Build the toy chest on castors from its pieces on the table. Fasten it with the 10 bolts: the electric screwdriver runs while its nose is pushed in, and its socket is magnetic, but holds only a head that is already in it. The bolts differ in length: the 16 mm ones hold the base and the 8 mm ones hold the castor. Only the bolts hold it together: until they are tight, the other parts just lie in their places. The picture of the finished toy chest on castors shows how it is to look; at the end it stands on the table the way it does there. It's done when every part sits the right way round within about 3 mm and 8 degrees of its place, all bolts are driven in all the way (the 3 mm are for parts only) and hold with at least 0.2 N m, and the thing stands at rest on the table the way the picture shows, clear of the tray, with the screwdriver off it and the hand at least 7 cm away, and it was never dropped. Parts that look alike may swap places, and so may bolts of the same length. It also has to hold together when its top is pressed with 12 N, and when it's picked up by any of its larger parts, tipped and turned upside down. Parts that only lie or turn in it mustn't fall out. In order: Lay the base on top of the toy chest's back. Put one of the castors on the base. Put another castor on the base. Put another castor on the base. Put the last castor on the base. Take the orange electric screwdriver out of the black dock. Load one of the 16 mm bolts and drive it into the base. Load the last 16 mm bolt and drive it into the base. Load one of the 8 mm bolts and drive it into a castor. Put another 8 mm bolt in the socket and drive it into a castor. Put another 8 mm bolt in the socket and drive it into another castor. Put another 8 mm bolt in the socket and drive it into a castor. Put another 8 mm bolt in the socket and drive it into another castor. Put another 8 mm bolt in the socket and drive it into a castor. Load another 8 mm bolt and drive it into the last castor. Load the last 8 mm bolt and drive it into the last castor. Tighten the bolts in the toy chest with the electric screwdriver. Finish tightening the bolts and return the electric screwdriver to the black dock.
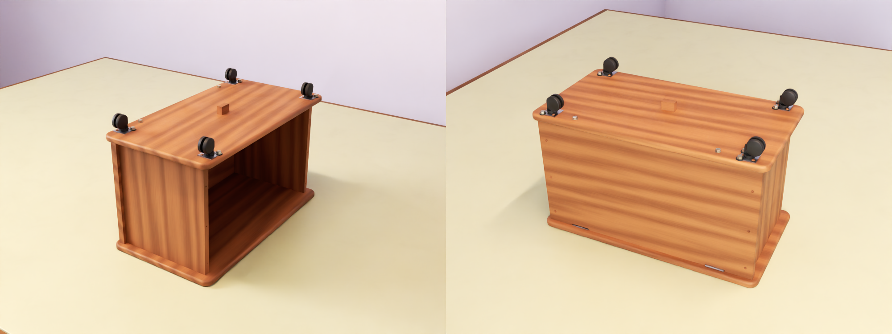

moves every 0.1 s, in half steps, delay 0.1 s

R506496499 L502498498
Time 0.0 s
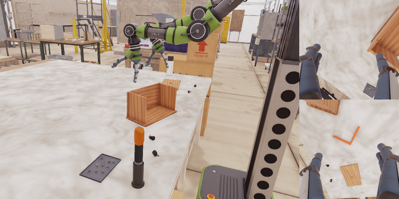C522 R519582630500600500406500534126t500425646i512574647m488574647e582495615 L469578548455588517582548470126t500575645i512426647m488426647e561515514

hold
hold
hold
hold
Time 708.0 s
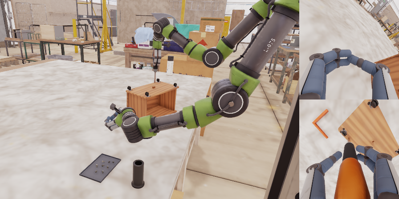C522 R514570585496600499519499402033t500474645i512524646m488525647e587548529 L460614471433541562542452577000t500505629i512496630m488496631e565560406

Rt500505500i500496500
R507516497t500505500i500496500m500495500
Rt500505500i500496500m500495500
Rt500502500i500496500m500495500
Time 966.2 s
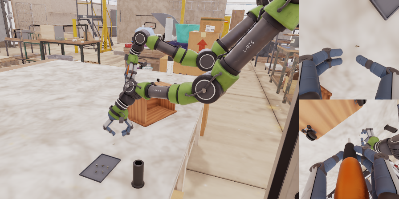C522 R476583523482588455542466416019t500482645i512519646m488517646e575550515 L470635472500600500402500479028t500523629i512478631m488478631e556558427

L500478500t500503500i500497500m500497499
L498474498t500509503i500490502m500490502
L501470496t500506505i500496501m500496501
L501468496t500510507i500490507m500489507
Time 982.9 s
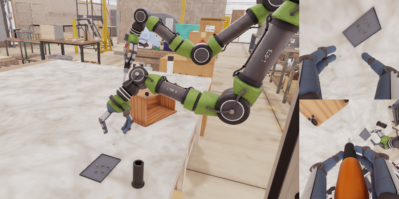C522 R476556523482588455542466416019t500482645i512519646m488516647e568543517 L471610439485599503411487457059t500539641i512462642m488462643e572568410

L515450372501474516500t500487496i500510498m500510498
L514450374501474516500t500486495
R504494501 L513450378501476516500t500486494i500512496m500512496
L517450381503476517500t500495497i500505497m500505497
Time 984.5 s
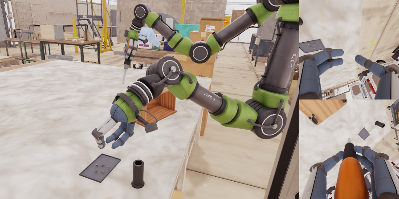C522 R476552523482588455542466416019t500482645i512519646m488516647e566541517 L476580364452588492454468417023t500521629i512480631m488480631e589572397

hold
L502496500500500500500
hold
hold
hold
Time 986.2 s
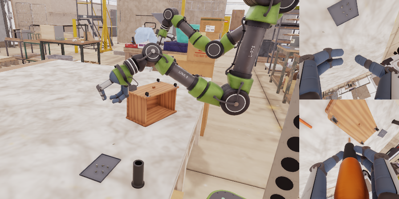C522 R515553593469587463513465407019t500482645i512519646m488516647e598541557 L464579441452587507430467436023t500521629i512480631m488480631e581572435

B507491476
B512483458
B515476444
B517472436
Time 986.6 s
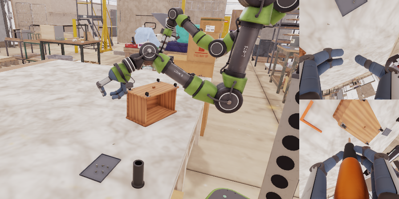C522 R525552606466588467505467406019t500482645i512519646m488517647e604541564 L462580460453588512425468442023t500521629i512480631m488480631e579572444

B517471433
B517473437
B514478446
B510484460
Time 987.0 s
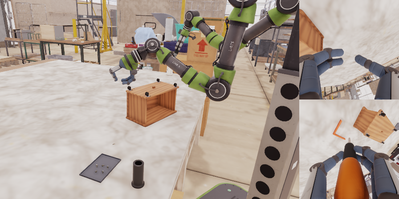C522 R558553642460587473487465407019t500482645i512519646m488516647e626541583 L468579509456588520416467458023t500521629i512480631m488480631e579572469

Ri500483493 B505491477
hold
hold
R497496495
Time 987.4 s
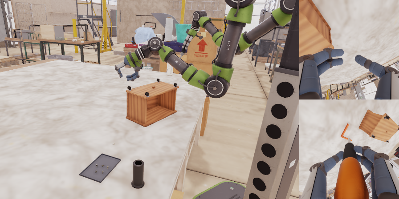C522 R568552649458587475482465408019t500482645i512519646m488516647e636541589 L471579522457588523413467462023t500521629i512480631m488480631e580572479

hold
hold
hold
hold
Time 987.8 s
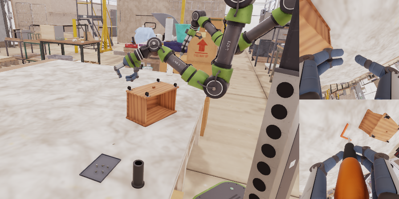C522 R567552649459588475482466408019t500482645i512519646m488516647e636541589 L470580522457588523413468462023t500521629i512480631m488480631e580572479

hold
hold
hold
hold
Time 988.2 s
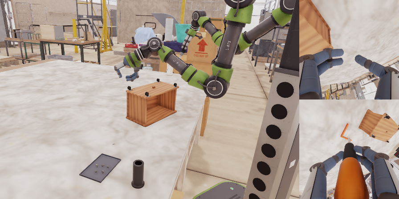C522 R568552649459588475482466408019t500482645i512519646m488516647e636541589 L470579522457588523413467462023t500521629i512480631m488480631e580572479

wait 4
Rm500484493
hold
R501500496500498498500 L501502494500496500500
R496510489503496496500 L500510488503490496500
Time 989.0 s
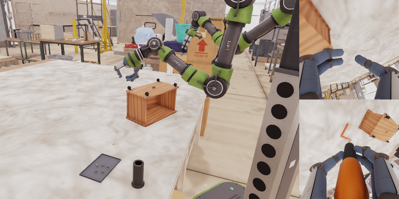C522 R568552649459588475482466408019t500482645i512519646m488516646e636541589 L470579522457588523413467462023t500521629i512480631m488480631e580572479

R487526475503492493500 L497524475503476493500
R476546457505486485500 L492544456507458487500
R462564442506478479500 L488562437507438483500
R451580429509474475500 L488578424510424480500
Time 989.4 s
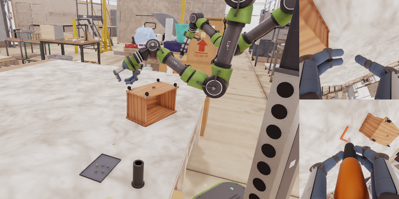C522 R565558644465590475485468406019t500482645i512519646m488516646e634542586 L469585517458589518419473448023t500521629i512480631m488480631e579572480

R447588427509472473500 L488584416511416476500
R451590429509472473500 L491586411511414476500
R458576441509476477500 L491584409511412474500
R470554455505482483500 L493586409511412474500
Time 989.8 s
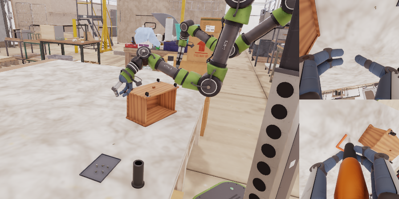C522 R556574633485596475497474403018t500482645i512519646m488516646e629543578 L467600503466594506450487414023t500521629i512480631m488480631e573571481

R483530472504488491500 L492586413511412474500
R494512487 L492588415511412476500
L490590417511412476500
L489592412511412474500
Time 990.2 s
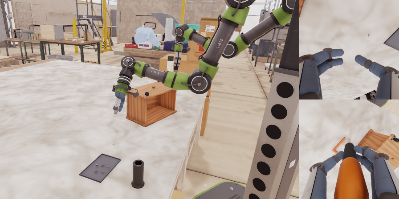C522 R553580628492597476502477403018t500482645i512519646m488516646e625543575 L465615488480598498499498400023t500521629i512480631m488480631e562568483

L487592410513414474500
L487590412511418476500
L491584429510434482500
L499570455505458487500
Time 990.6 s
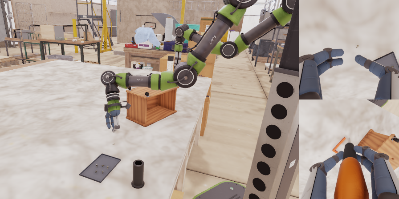C522 R552580628492597477502477403018t500482645i512519646m488516646e626543575 L462632473496600499548501412023t500521630i512480631m488480631e543561480

L506552479503480494500
L507532493
R504496501 L508516500500498500500
L504506501
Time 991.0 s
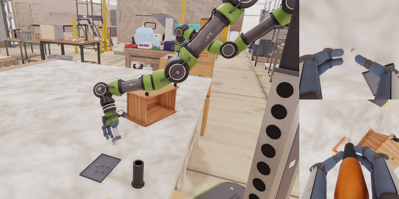C522 R553580628492597476502477403018t500482645i512519646m488516646e626543575 L462641469500600500559500419023t500521629i512480631m488480631e533555478

hold
hold
hold
hold
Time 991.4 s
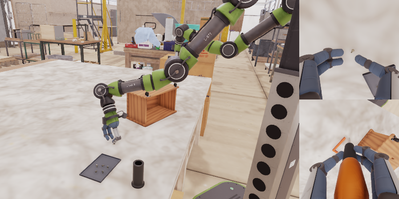C522 R552580628492597476502477403018t500482645i512519646m488516646e625543575 L462642469500600500559500420023t500521629i512480631m488480631e533554478

hold
hold
Ri500483494
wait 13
Lt500498500i500502500m500502500
L505498497500492500500t500495500i500505500m500505500
L505502493500482500500t500495500i500505500m500505500
L506504491500472502500t500495500i500505500m500505500
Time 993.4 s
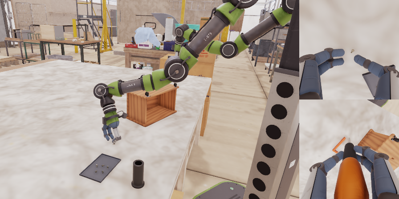C522 R552580628492597476502477403018t500482645i512519646m488516646e625543575 L462642469500600500561500421017t500518630i512483631m488483631e533554478

L506506489500468502500t500498499i500502499m500502499
L508504491502470500500t500496498i500503499m500503499
L505504493502480500500t500499500i500501500m500501500
L505506497
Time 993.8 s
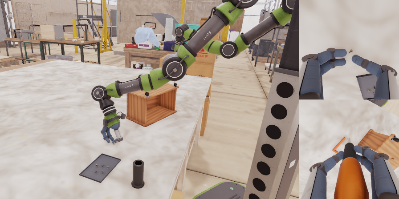C522 R552580628492597476502477403018t500482645i512519646m488516646e625543575 L463643467500600500574501433009t500514628i512487630m488487630e530552477

L504506499
L504506501
L504506501
L504506503
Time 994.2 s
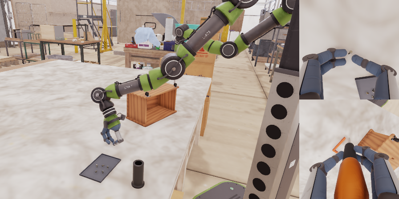C522 R552580628492597476502477403018t500482645i512519646m488516646e626543575 L463645467500600501575501434010t500514629i512487631m488487631e528551476

L504504501
hold
hold
hold
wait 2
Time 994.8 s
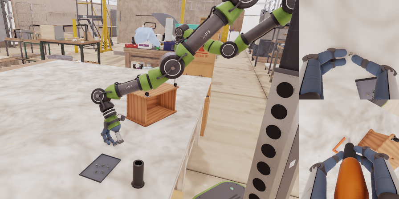C522 R552580628492597476502477403018t500482645i512519646m488516646e625543575 L463646467500600501575501434009t500514629i512487631m488487631e527550476

hold
Lt500501501
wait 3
L503498496t500500501i500501500m500501500
Lt500499500
Lt500497498i500503499m500503499
Lt500496497i500504498m500504498
Lt500495497
Li500503499m500503499
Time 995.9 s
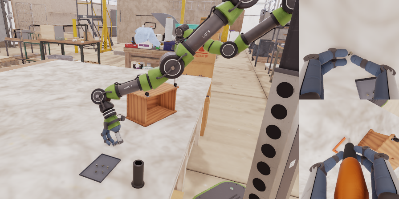C522 R552580628492597476502477403018t500482645i512519646m488516646e625543575 L463646467500600501575501434004t500511628i512489630m488489630e527550476

Lt500498500
L504498499t500498500i500502500m500502500
L504500499
Lt500499500
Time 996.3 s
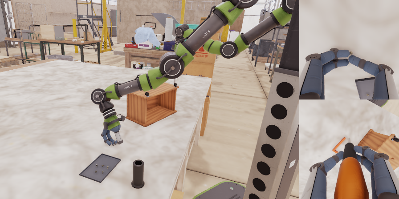C522 R552580628492597476502477403018t500482645i512519646m488516646e625543575 L463646467500600501575501434000t500507626i512493629m488493629e527550476

L502500500t500499500i500502500m500502500
Lt500499500
L504500501t500498500
Li500501500m500501500
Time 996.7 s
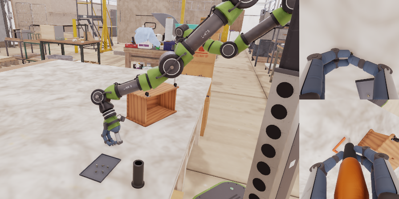C522 R552580628492597476502477403018t500482645i512519646m488516646e625543575 L463646467500600501575501434000t500506626i512494629m488494629e526549476

Li500501500m500501500
Lt500499500i500502500m500502500
hold
Lt500499500
